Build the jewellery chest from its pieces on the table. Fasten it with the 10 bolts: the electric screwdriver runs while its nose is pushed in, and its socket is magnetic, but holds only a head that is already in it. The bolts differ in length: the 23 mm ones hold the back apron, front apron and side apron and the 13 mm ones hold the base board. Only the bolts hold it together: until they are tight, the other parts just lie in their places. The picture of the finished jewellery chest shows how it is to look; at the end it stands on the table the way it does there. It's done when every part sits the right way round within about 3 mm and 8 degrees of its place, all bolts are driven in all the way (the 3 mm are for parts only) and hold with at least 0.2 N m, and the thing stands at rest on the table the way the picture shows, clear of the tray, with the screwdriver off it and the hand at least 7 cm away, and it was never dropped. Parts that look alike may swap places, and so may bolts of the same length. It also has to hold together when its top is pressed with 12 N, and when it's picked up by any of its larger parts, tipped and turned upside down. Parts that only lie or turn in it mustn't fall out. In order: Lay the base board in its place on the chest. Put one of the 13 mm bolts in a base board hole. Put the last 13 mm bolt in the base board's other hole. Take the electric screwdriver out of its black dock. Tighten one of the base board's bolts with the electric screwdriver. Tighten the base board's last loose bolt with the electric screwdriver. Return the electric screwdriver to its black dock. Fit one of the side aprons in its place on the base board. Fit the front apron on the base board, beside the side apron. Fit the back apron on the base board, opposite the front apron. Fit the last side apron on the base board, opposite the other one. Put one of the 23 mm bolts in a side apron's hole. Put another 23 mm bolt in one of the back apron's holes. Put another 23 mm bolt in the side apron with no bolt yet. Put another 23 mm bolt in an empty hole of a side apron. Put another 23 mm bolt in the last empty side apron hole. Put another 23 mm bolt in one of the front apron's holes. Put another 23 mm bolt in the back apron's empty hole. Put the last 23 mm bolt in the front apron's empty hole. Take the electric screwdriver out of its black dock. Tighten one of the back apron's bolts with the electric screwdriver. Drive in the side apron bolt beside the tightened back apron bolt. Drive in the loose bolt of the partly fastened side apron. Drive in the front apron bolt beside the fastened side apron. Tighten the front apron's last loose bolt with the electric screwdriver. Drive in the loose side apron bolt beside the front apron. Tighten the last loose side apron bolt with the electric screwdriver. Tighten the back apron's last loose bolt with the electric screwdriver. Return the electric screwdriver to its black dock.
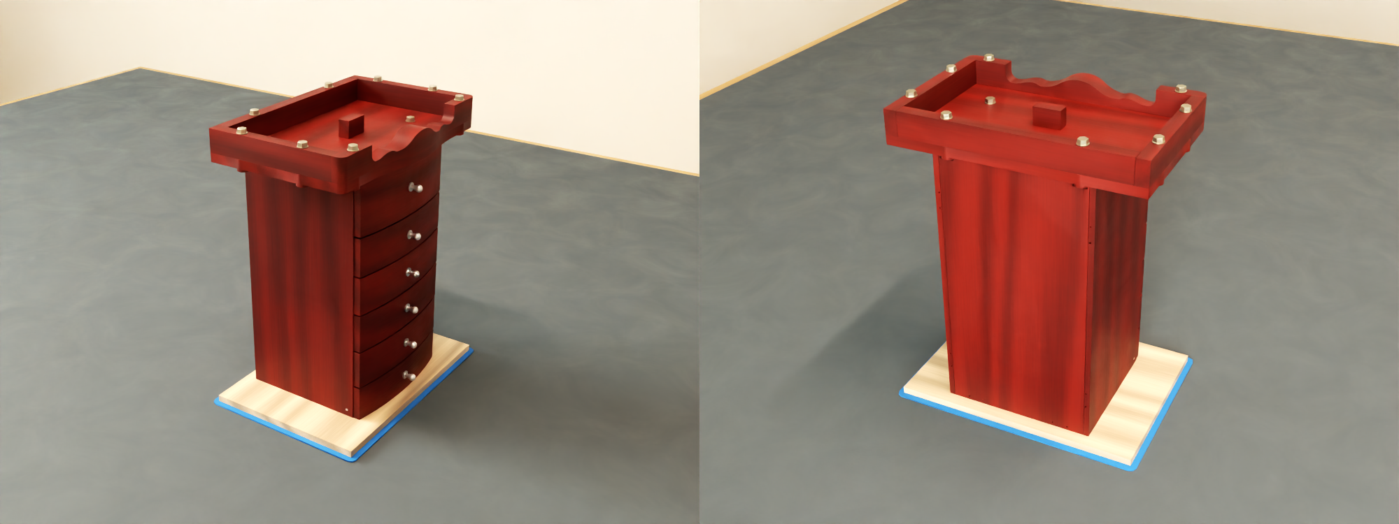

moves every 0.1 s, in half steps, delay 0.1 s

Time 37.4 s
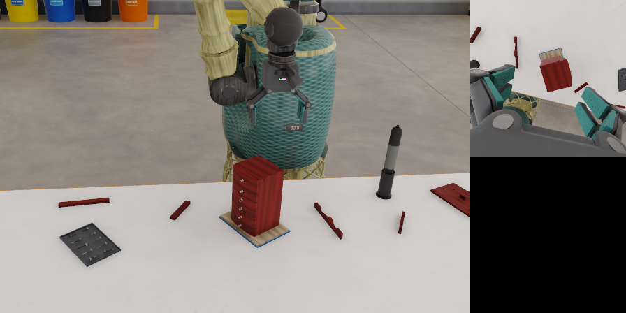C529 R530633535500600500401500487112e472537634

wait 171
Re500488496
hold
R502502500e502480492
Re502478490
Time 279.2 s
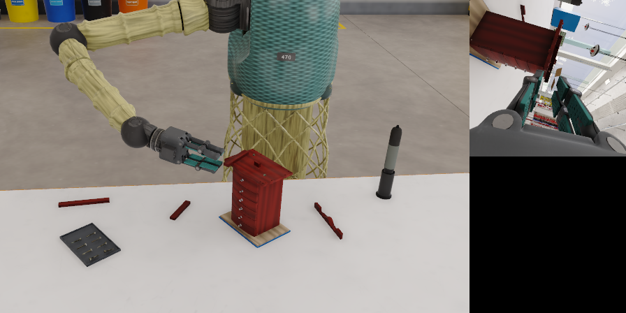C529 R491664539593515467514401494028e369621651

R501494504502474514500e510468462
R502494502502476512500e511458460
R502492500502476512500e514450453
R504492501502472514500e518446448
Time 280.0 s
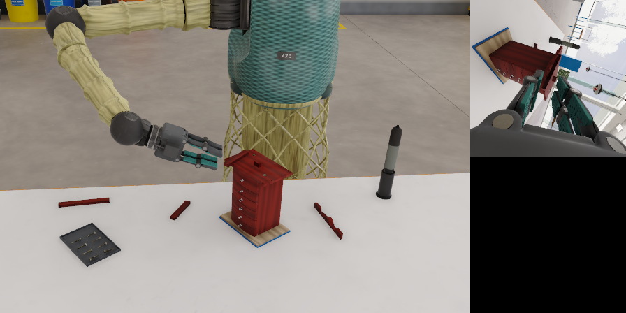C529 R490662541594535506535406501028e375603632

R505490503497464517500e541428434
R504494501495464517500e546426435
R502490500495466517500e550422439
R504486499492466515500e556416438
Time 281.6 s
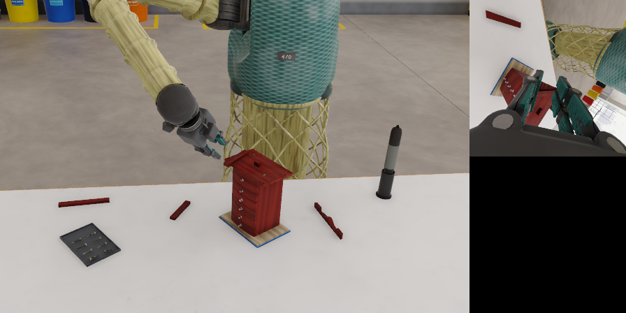C529 R491655540531576558536434567028e411559596

R505494495483466507500e523480490
R505496495483466505500
R507496495484466503500
R508496497484466503500
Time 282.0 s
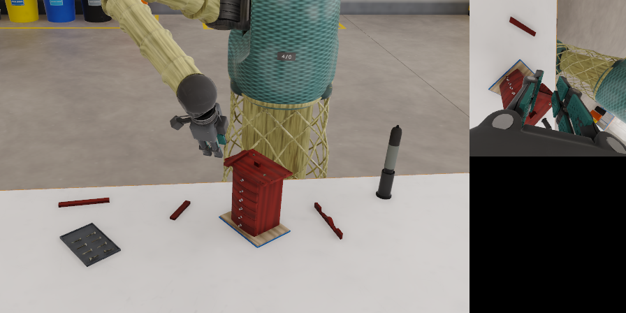C529 R491654539513583554520445581028e416555594

R507498495482466503500e514484498
R507498495484468501500
R507500493484468499500
R507500493484466499500
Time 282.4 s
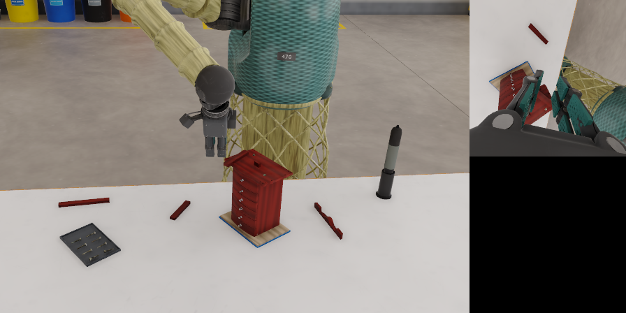C529 R493653538499589545499455589028e419551593

R507498495484466499500e501492504
R509498494483468497500
R507500495483468495500
R507500493485466494500
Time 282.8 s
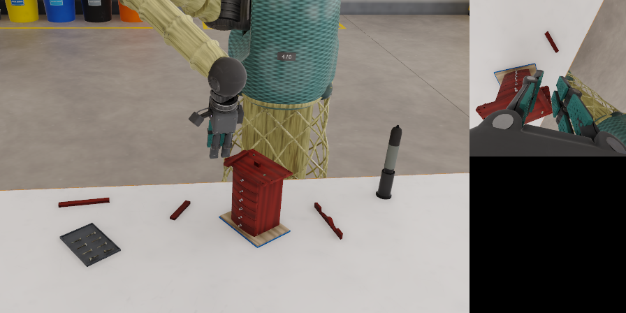C529 R494653537491594532475467591028e420549594

R509500494485466493500e487502508
R509500494485466493500
R507500495485466493500
R507500493486468490500e478508514
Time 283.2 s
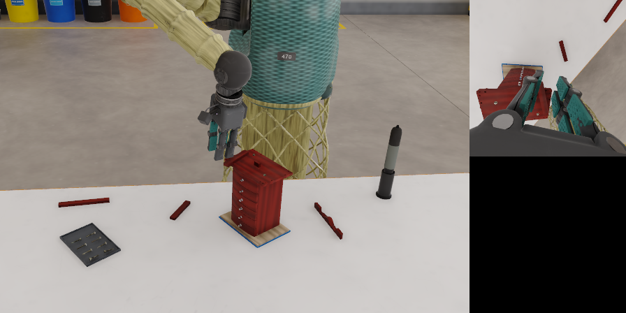C529 R496653535489598518451479585028e418548596

R507502495488468488500
R504508497488466488500
R502512498488468488500e470520515
R502516500490470490500
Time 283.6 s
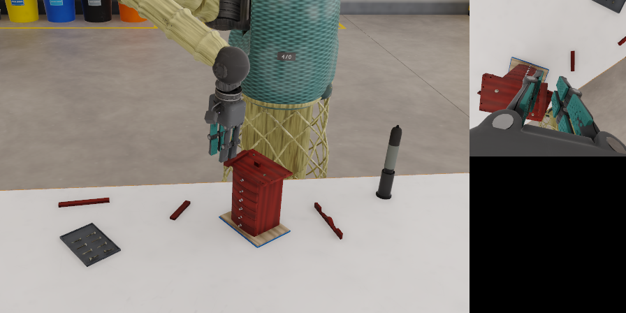C529 R497654534494600507430491571028e413550599

R502520500492478491500
R502522500
R500518500
R500508500500500500500
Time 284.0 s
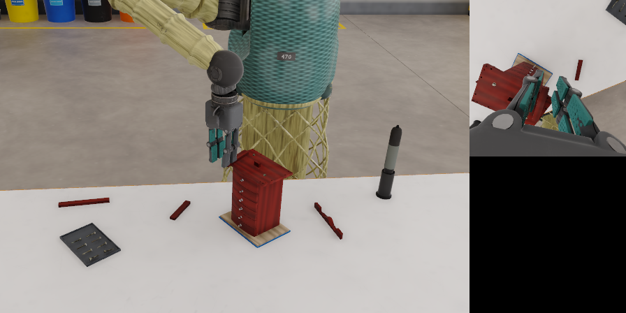C529 R497658534500600500419500559028e409554600

hold
hold
hold
hold
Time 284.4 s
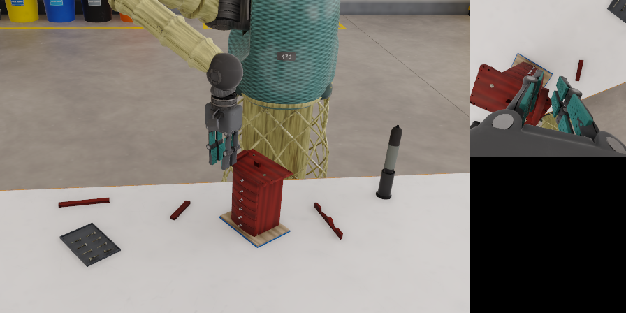C529 R497659534500600500419500559028e409555600

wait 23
R502502502
R502506502e498508498
R502508502
R502508500
R502508500
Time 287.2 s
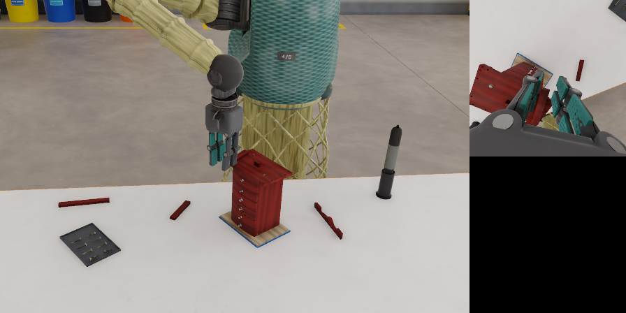C529 R497660534500600500419500559028e409556600

R502510502
R500508502
R500504500
hold
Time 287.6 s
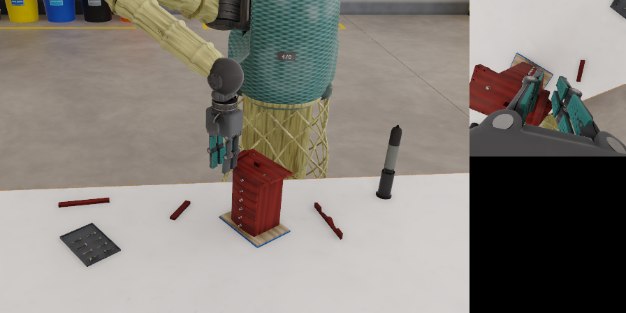C529 R497662534500600501419500559028e409556599

hold
hold
hold
R502500502500500500472
hold
